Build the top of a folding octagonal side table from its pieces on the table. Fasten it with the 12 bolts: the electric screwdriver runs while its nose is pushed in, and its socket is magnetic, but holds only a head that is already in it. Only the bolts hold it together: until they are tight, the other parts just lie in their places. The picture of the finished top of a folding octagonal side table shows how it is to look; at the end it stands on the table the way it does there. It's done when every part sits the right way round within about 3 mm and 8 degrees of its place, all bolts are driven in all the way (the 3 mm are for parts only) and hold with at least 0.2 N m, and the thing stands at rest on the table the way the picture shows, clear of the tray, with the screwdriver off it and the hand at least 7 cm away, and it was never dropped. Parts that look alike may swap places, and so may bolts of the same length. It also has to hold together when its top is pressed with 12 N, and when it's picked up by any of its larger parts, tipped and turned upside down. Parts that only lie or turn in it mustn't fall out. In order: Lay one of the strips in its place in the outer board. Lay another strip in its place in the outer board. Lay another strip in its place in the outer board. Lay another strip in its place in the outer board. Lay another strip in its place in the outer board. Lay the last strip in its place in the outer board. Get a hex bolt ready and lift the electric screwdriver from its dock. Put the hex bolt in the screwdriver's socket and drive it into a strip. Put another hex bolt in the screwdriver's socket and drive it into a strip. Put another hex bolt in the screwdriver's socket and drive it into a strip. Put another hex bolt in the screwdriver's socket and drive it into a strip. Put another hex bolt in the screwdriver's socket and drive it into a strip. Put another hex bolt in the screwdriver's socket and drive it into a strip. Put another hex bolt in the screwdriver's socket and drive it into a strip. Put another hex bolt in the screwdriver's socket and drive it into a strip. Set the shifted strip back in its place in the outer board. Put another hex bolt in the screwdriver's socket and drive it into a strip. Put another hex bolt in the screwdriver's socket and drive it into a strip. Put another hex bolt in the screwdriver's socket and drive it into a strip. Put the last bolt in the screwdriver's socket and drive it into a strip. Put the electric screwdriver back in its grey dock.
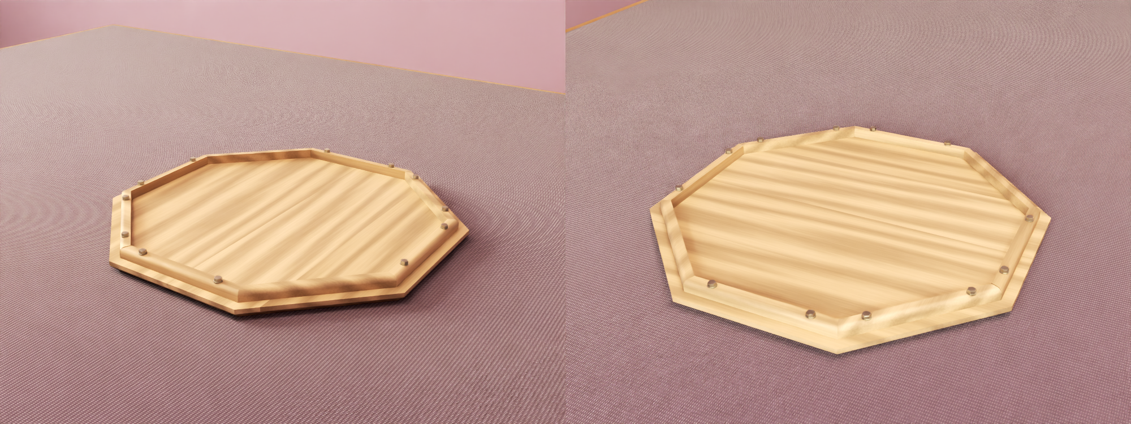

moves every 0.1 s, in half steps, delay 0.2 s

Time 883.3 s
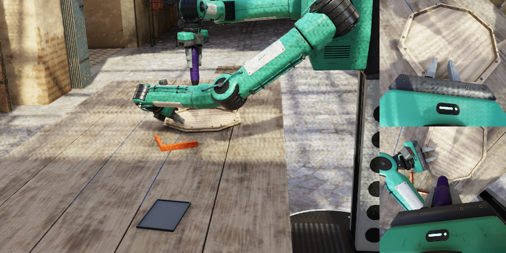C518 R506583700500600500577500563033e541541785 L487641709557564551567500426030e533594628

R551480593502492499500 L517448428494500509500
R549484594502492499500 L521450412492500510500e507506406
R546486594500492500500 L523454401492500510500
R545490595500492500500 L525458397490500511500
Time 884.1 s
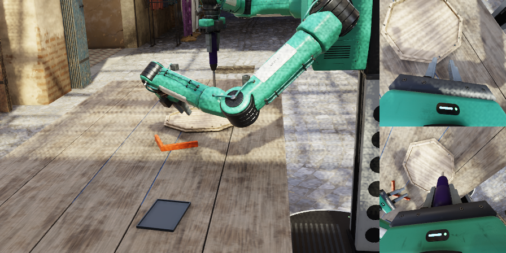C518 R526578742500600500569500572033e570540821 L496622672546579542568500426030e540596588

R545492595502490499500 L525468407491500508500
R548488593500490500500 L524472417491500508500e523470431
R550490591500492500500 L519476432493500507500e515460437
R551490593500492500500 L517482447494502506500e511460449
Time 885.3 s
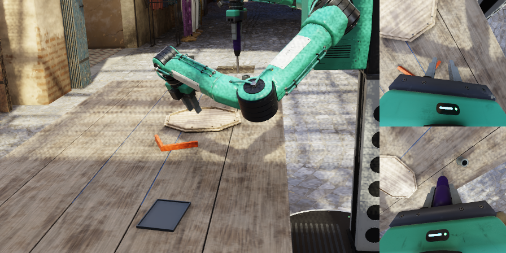C518 R553575800500600500554500584033e632536843 L503613645537587533567500426030e547583561

R550508591501492502500
R540528579502494499500e561496488
R519560542502496499500 Le498498501
R503584512e506502499
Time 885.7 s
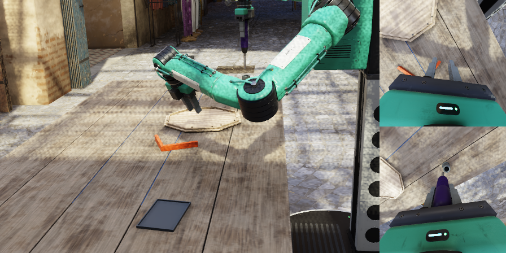C518 R564576821500600501549500587033e652532841 L504613645537587533567500426030e547583561

R498588497 Le498496501
R500582493e490506504
R501564494
R502548496
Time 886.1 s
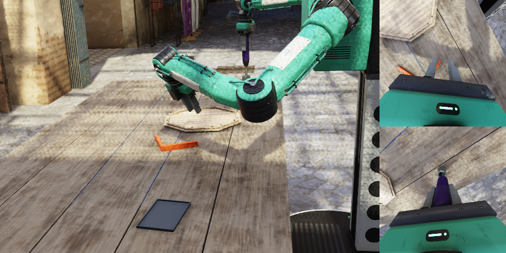C518 R565597824500600501548499588033e656532840 L503613645537587533567500426030e547583561

R501528497
R500514496
R502510496
R501514497
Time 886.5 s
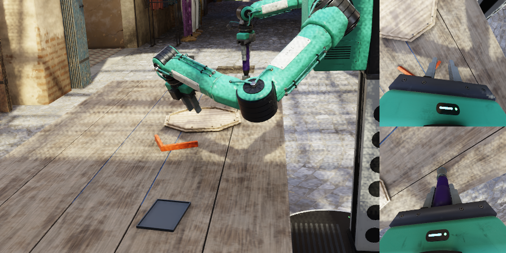C518 R565604824500600502548498588033e655532840 L503613645537587533567500426030e547583561

R501516497
hold
R501518497
hold
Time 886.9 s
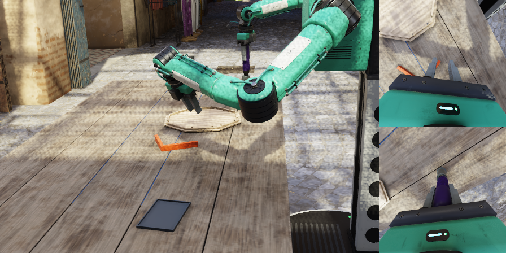C518 R565604824500600503548497587033e654532840 L504613645537587533567500426030e547583561

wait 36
R501516497
R501512497
R501506497
R501502497
R501500497
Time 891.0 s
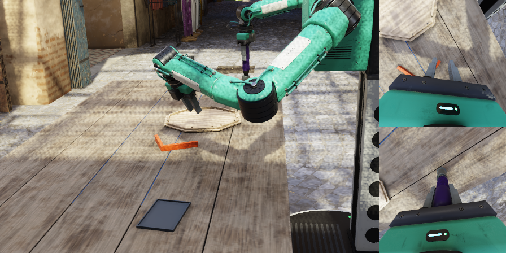C518 R565604824501600503548497588033e654533840 L503613645537587533567500426030e547583561

hold
hold
hold
hold
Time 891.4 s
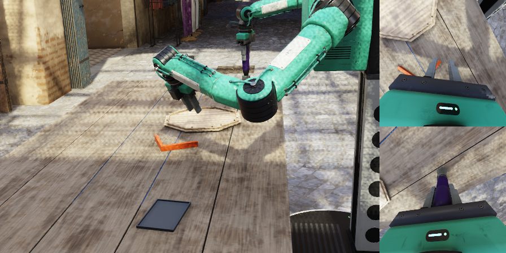C518 R565604824500600502548498588033e654532840 L503613645537587533567500426030e547583561

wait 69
R501498497
R501496497
R502494496
R502492496498500501500
R502490496498500501500
R501492497498500501500
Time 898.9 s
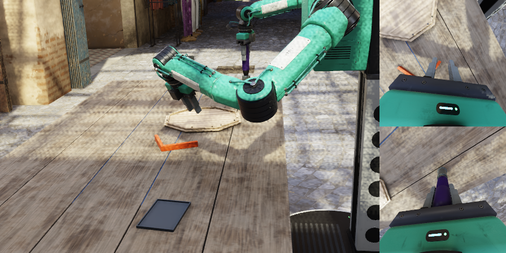C518 R564604824500600501548499588033e654532840 L503613645537587533567500426030e547583561

R502496499
R502500499
R502504499
R501506497
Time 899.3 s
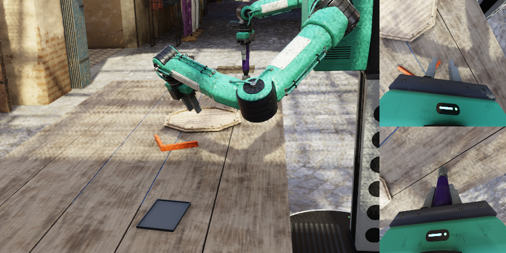C518 R564604824500600500548500588033e655532840 L503613645537587533567500426030e547583561

R501504497
R503504498
R503502498
R502502499
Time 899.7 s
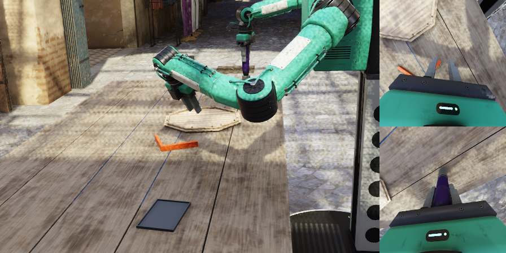C518 R565606824500600500548500588033e654532840 L503613645537587533567500426030e547583561

R502500499
R502500499
hold
hold
R500500500
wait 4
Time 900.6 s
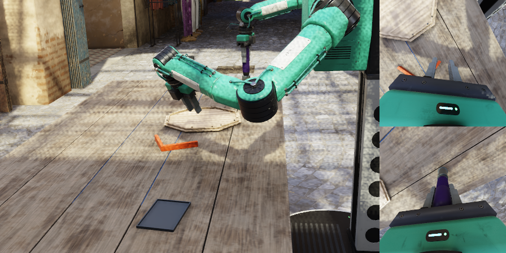C518 R565606824500600500548500588033e654532840 L503613645537587533567500426030e547583561

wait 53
R502502499501500502523
hold
hold
hold
hold
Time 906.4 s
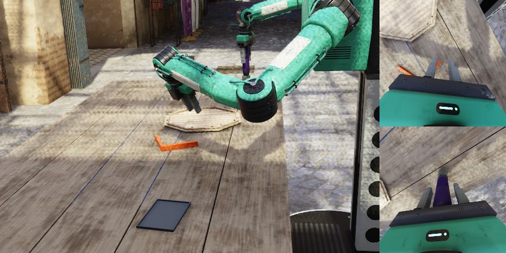C518 R565607824500600500548500588056e654532840 L503613645537587533567500426030e547583561

R502492499
R502482499
R500460500
R501438502
R501422502
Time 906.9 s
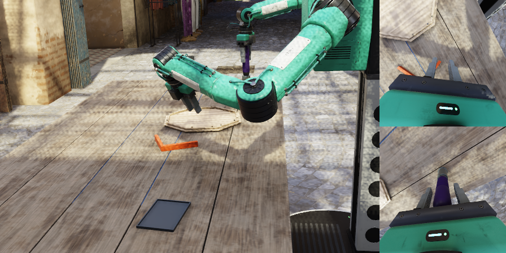C518 R565604824500600500548500588056e655532840 L503613645537587533567500426030e547583561

R500414500
R499418498
R500432496
R501452497
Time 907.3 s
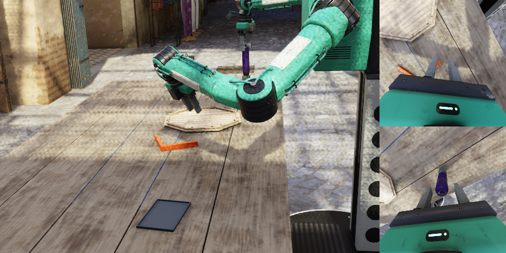C518 R564587824499600500548500588056e656531840 L503613645537587533567500426030e547583561

R501470497
R502484496
hold
hold
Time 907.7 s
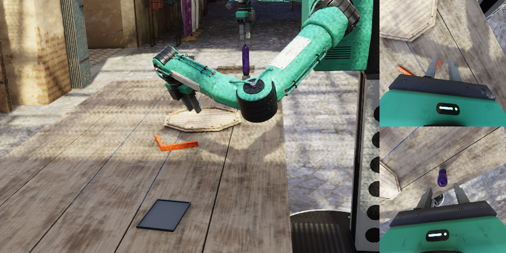C518 R564579824500600500548500588056e656532840 L503613645537587533567500426030e547583561

R502498499
hold
hold
hold
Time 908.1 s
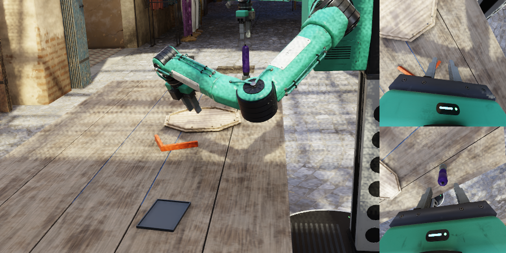C518 R564578824500600500548500588056e656532840 L503613645537587533567500426030e547583561

hold
hold
hold
hold
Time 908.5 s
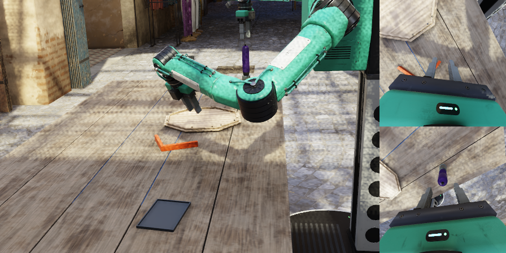C518 R564578824500600500548500588056e656532840 L503613645537587533567500426030e547583561

done
